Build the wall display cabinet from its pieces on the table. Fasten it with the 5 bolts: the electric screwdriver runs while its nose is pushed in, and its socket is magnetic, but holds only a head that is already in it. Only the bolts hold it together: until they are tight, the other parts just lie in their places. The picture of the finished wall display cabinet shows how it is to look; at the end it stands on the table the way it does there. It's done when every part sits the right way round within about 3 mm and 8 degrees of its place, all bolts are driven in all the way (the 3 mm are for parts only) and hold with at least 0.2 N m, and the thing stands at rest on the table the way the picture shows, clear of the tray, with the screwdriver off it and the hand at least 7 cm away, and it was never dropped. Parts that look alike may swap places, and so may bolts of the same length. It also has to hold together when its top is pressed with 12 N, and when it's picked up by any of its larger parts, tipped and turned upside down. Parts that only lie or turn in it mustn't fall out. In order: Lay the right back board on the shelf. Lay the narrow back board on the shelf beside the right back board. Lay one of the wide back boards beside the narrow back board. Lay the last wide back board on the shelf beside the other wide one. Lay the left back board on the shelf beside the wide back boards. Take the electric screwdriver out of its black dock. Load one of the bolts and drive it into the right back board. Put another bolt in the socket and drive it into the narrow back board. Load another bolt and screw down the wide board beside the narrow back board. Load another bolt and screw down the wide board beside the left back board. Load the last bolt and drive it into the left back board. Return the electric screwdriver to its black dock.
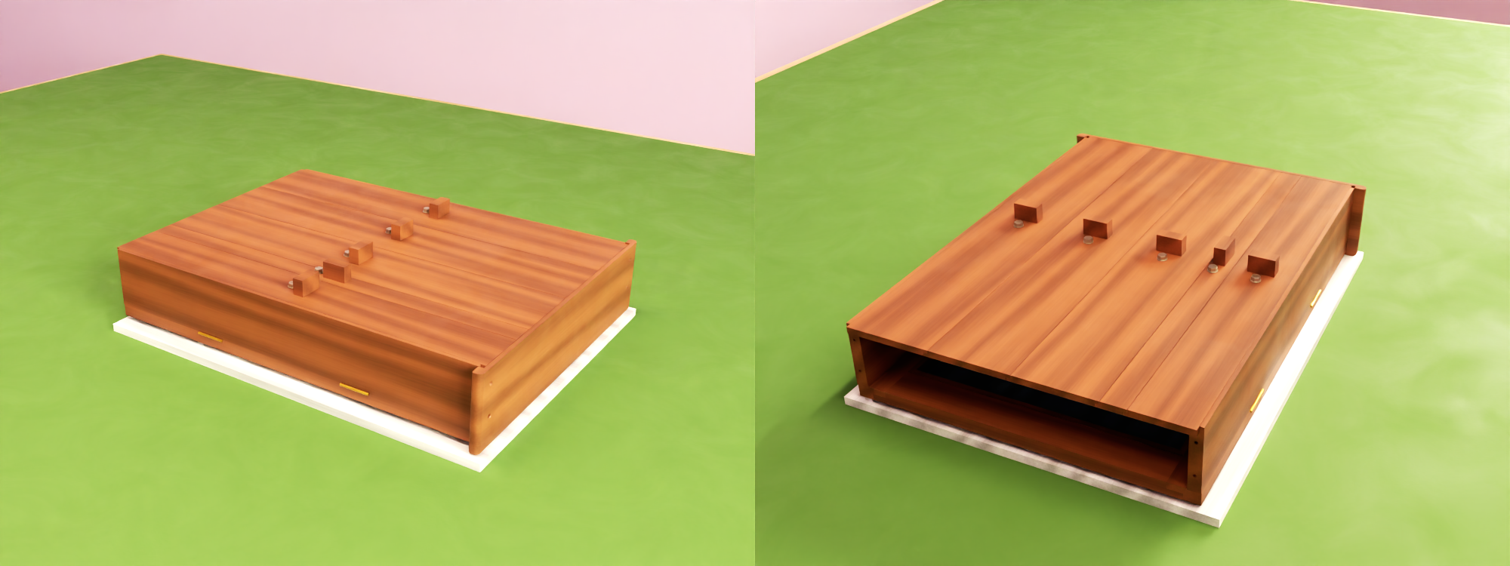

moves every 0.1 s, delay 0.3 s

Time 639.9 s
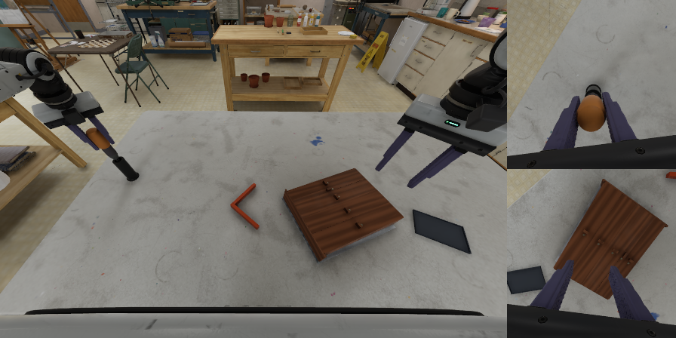C550 R585583314499600499429500570060e629546261 L367603362490599513576499565037e382537278 E500550

L499502499
hold
hold
hold
hold
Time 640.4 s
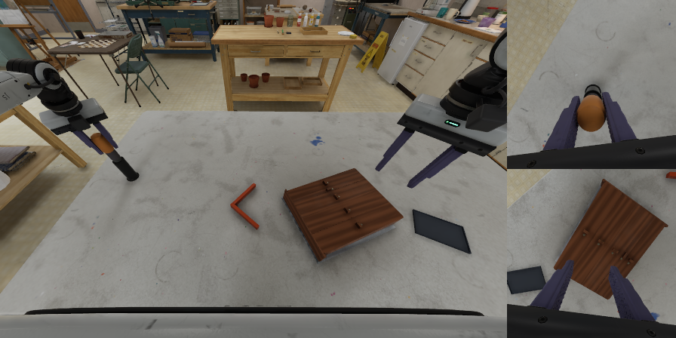C550 R585583314499600499429500570060e629546261 L367607362490599513576499565037e382539278 E500550

hold
hold
hold
L499501499499500501532
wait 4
L500501500500500500500
hold
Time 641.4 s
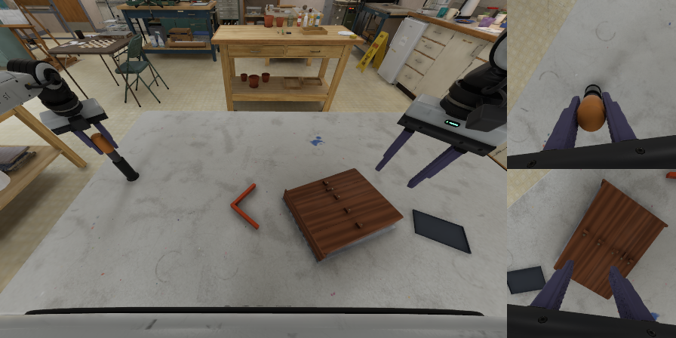C550 R585583314499600499429500570060e629546261 L367607362490599513576499565039e382539279 E500550

hold
L500500500500500500507
hold
hold
L500499500
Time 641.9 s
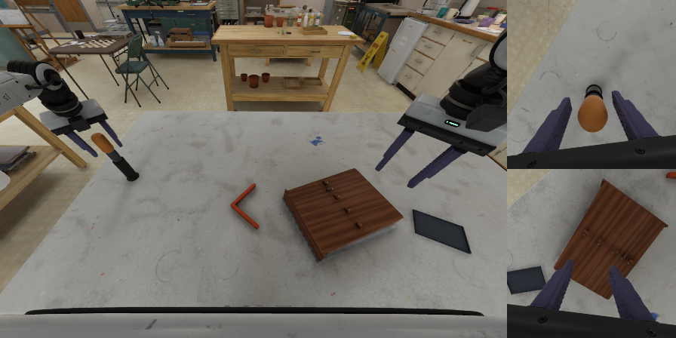C550 R585583314499600499429500570060e629546261 L367607361490599513576499565076e382539279 E500550

L500495500
L501488500
L501479500e500488500
Re500499500 L499469500
L499463500e502484501
L499462500
